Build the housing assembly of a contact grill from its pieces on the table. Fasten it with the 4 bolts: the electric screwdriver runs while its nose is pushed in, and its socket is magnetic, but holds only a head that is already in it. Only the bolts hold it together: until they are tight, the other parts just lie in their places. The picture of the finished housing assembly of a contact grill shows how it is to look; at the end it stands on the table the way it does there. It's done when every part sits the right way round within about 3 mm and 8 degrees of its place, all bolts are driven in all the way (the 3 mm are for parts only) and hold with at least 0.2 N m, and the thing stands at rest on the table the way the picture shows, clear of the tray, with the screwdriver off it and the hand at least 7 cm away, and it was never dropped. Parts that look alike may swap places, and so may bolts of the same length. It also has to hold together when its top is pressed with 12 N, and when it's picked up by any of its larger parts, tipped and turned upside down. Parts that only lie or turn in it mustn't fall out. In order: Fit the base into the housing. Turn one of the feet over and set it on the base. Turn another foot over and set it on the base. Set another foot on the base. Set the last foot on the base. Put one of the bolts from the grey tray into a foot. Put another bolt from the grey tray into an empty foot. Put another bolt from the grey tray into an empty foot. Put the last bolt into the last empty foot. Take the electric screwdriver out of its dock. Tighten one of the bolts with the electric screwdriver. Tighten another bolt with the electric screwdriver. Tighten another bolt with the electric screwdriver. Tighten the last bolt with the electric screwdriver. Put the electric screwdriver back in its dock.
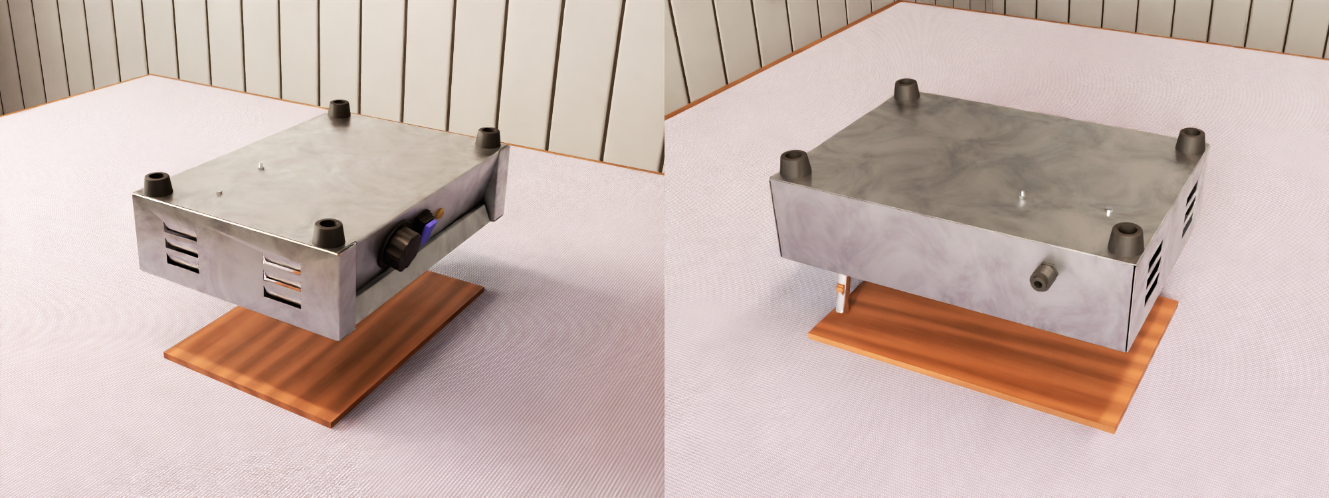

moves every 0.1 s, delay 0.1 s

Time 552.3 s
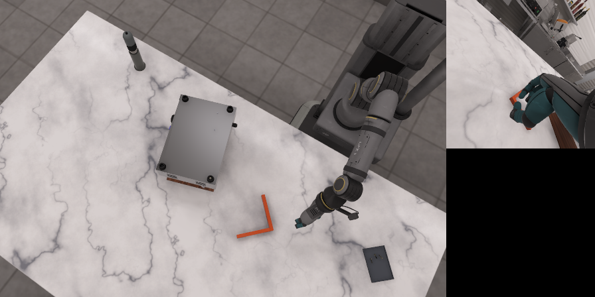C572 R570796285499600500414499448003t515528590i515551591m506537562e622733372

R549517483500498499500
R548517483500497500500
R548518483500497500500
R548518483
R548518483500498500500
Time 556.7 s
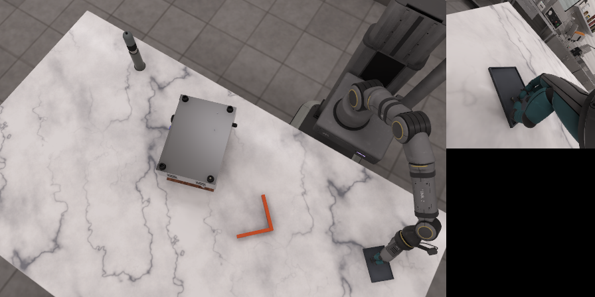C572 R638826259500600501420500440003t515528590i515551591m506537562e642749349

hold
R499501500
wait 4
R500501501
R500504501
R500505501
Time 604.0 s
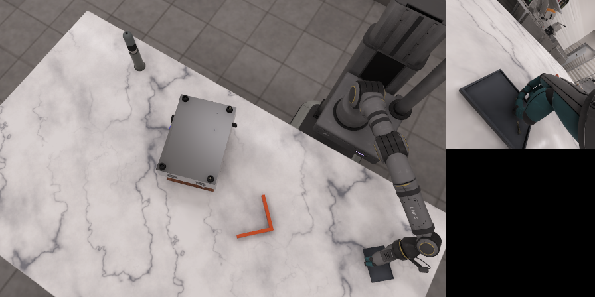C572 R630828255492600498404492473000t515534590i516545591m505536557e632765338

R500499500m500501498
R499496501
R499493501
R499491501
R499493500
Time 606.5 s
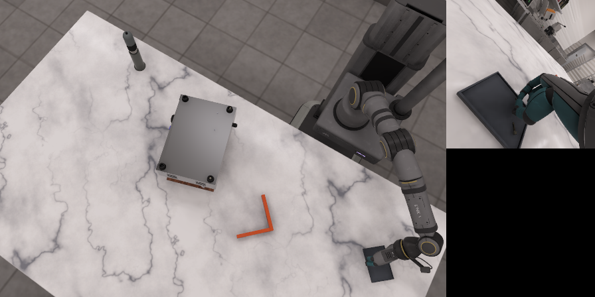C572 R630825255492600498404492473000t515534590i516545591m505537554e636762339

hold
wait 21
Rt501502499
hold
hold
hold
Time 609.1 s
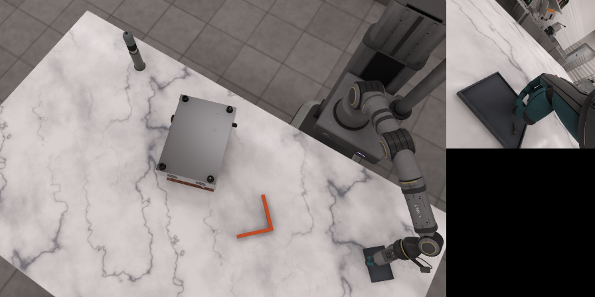C572 R630825255492600498404492473000t515534590i516545591m505537554e636762339

hold
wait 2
R500498500
R500494500
R500488501e500488500
R499480501e500479500
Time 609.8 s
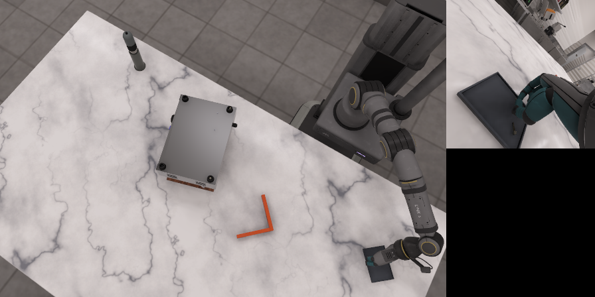C572 R630825255492600498404492473000t515534590i516545591m505537554e636762339

R499474501e500471499
R499469500e500468499
R499465500e500464499
R499461500e500460499
R500459500e500456498
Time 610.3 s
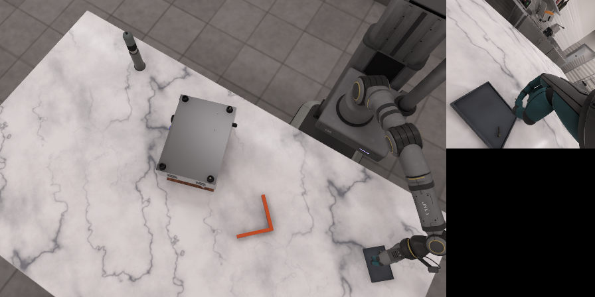C572 R630813255492600498404492473000t515534590i516545591m505537554e636751340

R500459500e499453497
R499460500e499452495
R499463500e498452494
R500467499e498453493
R500473499e498457492
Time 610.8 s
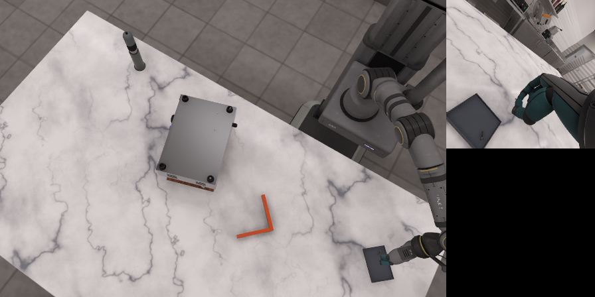C572 R630794255492600497404492473000t515534590i516545591m505537554e637735341

R500479499t500502499e498462491
R499486499e498469491
Re498478492
Re498485494
hold
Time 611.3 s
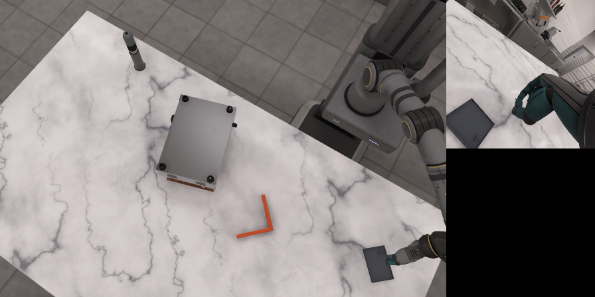C572 R630786255492600498404492473000t515534590i516545591m505537554e637725340

hold
hold
hold
hold
hold
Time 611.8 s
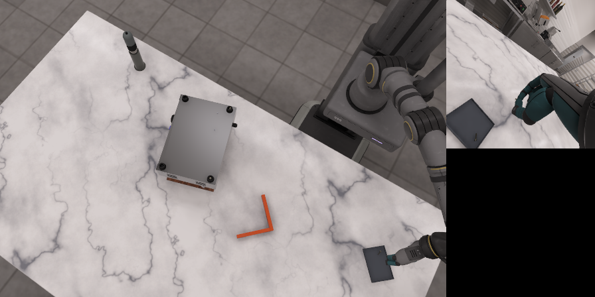C572 R630786255492600498404492473000t515534590i516545591m505537554e636722339

B500494500
B500483500
B500470500
R497498502 B499459500
B499449500
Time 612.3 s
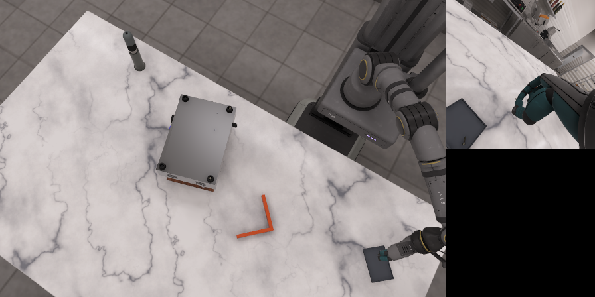C572 R625786258492600498404492473000t515534590i516545591m505537554e631722343

B499441500
B499436500
B499434500
B499433500
B499435500
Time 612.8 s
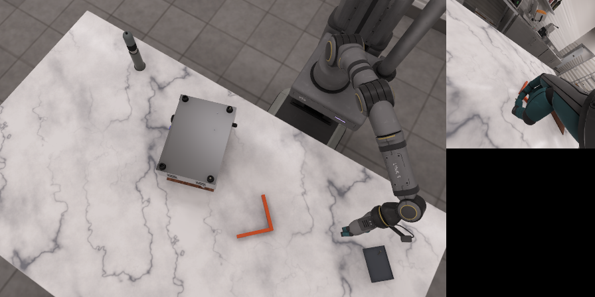C572 R596786278492600498404492473000t515534590i516545591m505537554e605722360

B499440500
B499448500
B499457500
B500468500
B500480500
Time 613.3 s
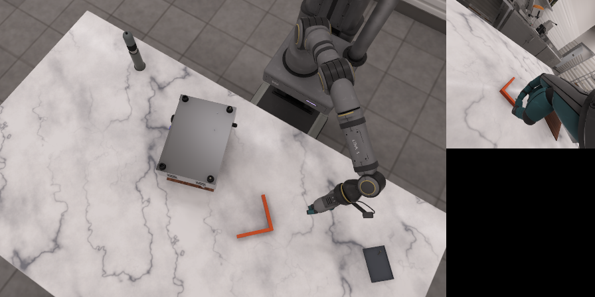C572 R573786293492600498404492473000t515534590i516545591m505537554e581722376

B500491500
hold
hold
hold
hold
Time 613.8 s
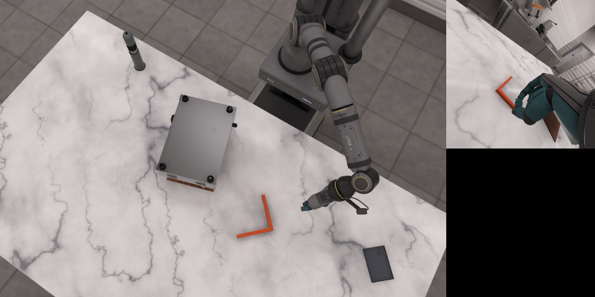C572 R571786295492600498404492473000t515534590i516545591m505537554e577722379

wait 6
Rt499502499
hold
hold
hold
hold
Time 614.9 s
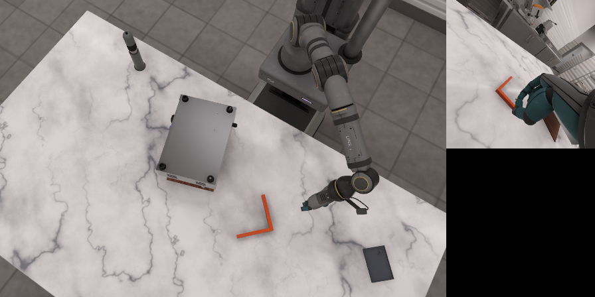C572 R571786295492600498404492473000t515534590i516545591m505537554e577722379

hold
R496499501
R488498504
R477497508501499500500
R463496513502498500500t500502499
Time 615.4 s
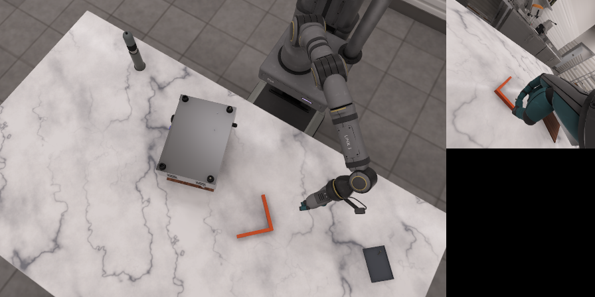C572 R568785296492600498404492473000t514534590i516545591m505537554e576722379

R452495516502498499500
R446494517502498499500
R446494518502498499500
R447494518503497500500
R446494518503497500500
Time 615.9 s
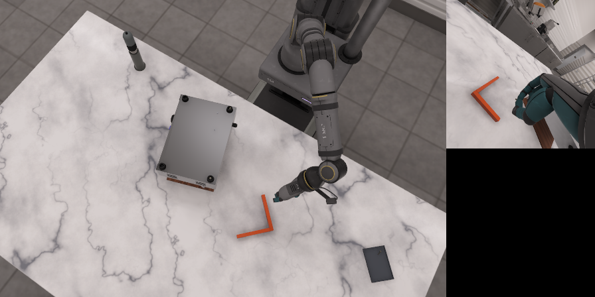C572 R547783303493600501405493469000t514534590i516545591m505537554e566712386

R446494518503498500500
R446494518502498500500
R446494518502498500500e478492515
R445494518502498499500
R445494518502498499500
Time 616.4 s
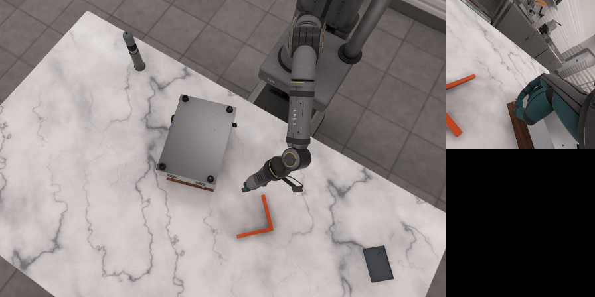C572 R522781311493600505406495466000t514534590i516545591m505537554e557706393

R446493518502497500500
R446493518502497500500
R446494518502498500500
R446495517502498500500
R446497518502498500500t500503499i501496498
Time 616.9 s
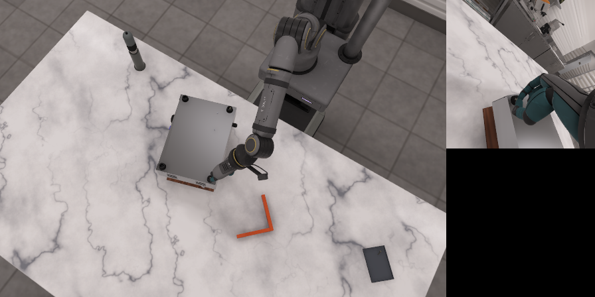C572 R497778319493599508408497462000t514534590i516545591m505537554e548705398

R446499517502497500500
R446500517502497500500
R446501517502497500500
R446501517502498499500
R446501517502498500500
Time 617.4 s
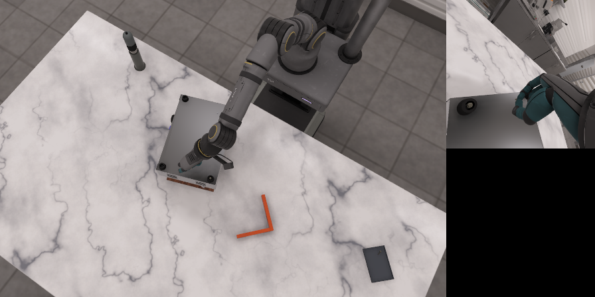C572 R473778327493599511409499458000t515534590i516545592m505537554e538710401

R447503516502498500500
R451506516502498500500
R459509514
R474510510501499500500
R487508505
